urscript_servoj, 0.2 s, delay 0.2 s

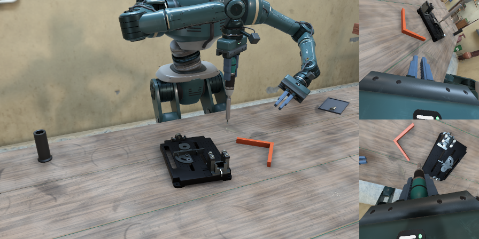R joints 94 27 -82 97 -86 99 40, 454 -82 279, 1 1 -100, 50 -87 0, 30. L joints 11 67 -39 110 -60 39 -45, 389 186 98, 24 -84 -49, -74 -48 46, 9. Torso joints 398. Base. Camera 1364 -634 655, -82 34 -45, 38 92 0
servoj([1.6405, 0.4797, -1.4264, 1.6979, -1.4932, 1.7255, 0.7058]) # right
rq_move(186) # right
servoj([0.1974, 1.1656, -0.6760, 1.9197, -1.0406, 0.6877, -0.7875]) # left
rq_move(233) # left
set_torso([0.398])
set_base([0.000, 0.000, 0.0000])

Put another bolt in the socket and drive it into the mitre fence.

servoj([1.5986, 0.6791, -1.4332, 1.6754, -1.5389, 1.7123, 0.4774]) # right
rq_move(255) # right
servoj([0.2667, 1.3974, -0.7532, 1.9073, -1.1028, 0.7648, -0.2563]) # left
set_base([0.000, 0.000, -0.0001])
